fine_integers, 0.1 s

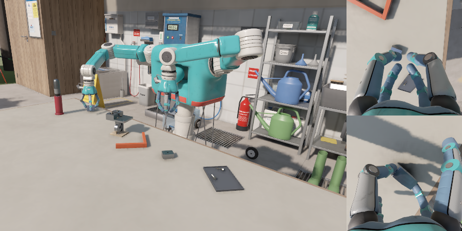R 424 -398 34, 0 1 -100, -92 39 1, 40, tips 0 -26 123, 79 0 120, 0 27 123, -79 0 120. L 394 270 180, 0 -1 -100, -76 -65 0, 17, tips 0 15 123, 15 0 123, 0 -15 123, -15 0 123. Base. Camera 1041 986 470, -66 -69 -31, -73 68 6
42352,-39848,3386,-17336,26185,121,4016,0,-2609,12344,7914,0,12029,0,2747,12333,-7904,0,12047,39426,26952,18000,28452,-13190,25,1720,0,1535,12331,1500,0,12311,0,-1525,12332,-1539,0,12316,0,0,0

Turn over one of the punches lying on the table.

41950,-40768,3086,-17362,26199,125,2518,0,-1964,12139,7878,0,12048,0,1804,12061,-7959,0,12041,39434,26932,18001,28458,-13193,42,1745,0,1486,12343,1508,0,12307,0,-1542,12334,-1479,0,12332,0,1,-1
